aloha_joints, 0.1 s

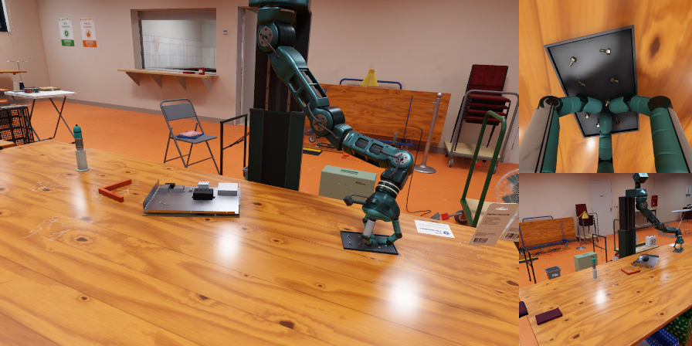R joints -58 38 42 -40 -86 -79, 393 373 1, 0 0 -100, -80 60 0, 13, tips 0 -15 136, 13 7 136, -12 7 136. Torso joints 686. Base. Camera 1263 180 494, -93 -17 -34, -19 98 5
[-1.018, 0.659, 0.735, -0.698, -1.494, -1.382, 0.09, 0.000, -0.015, 0.136, 0.013, 0.007, 0.136, -0.012, 0.007, 0.136, 0.686, 0.000, 0.000, 0.000]

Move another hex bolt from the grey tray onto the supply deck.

[-1.020, 0.656, 0.733, -0.699, -1.490, -1.382, 0.03, 0.000, -0.011, 0.137, 0.010, 0.005, 0.137, -0.008, 0.005, 0.137, 0.686, 0.000, 0.000, 0.000]
